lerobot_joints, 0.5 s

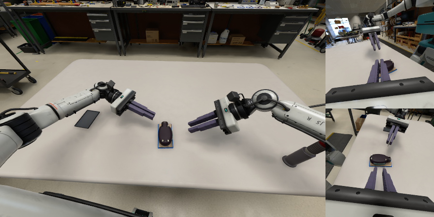R joints 69 45 -81 94 -65 55 -62, 464 -43 97, -6 74 -67, 100 9 0, 20. L joints 52 43 -63 62 -37 82 -100, 483 137 107, -18 -95 -26, -98 18 3, 6. Torso joints 324. Base. Head 12 47. Camera 148 16 533, 67 14 -73, 20 -98 0
{"right_j1.pos": 68.6, "right_j2.pos": 44.5, "right_j3.pos": -81.5, "right_j4.pos": 93.5, "right_j5.pos": -64.6, "right_j6.pos": 54.8, "right_j7.pos": -61.8, "right_grip.pos": 16, "left_j1.pos": 52.2, "left_j2.pos": 43.4, "left_j3.pos": -63.5, "left_j4.pos": 62.2, "left_j5.pos": -36.7, "left_j6.pos": 82.1, "left_j7.pos": -100.1, "left_grip.pos": 5, "t1.pos": 324.4, "forward.pos": 0.0, "left.pos": 0.0, "turn_left.pos": 0.0, "pan.pos": 11.8, "tilt.pos": 47.2}

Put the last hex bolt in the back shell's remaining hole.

{"right_j1.pos": 68.6, "right_j2.pos": 44.5, "right_j3.pos": -81.5, "right_j4.pos": 93.5, "right_j5.pos": -64.5, "right_j6.pos": 54.8, "right_j7.pos": -61.8, "right_grip.pos": 16, "left_j1.pos": 47.2, "left_j2.pos": 34.2, "left_j3.pos": -61.6, "left_j4.pos": 52.1, "left_j5.pos": -33.2, "left_j6.pos": 84.4, "left_j7.pos": -108.7, "left_grip.pos": 0, "t1.pos": 324.5, "forward.pos": 0.0, "left.pos": 0.0, "turn_left.pos": 0.0, "pan.pos": 11.8, "tilt.pos": 47.2}
